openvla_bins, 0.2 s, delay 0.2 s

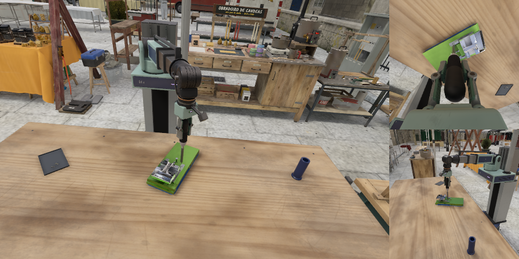R -43 14 782, -10 83 55, -72 32 -61, 32. Base. Camera 686, 8 -82 -57

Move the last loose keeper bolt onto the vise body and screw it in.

114 128 121 128 128 128 0 128 128 128
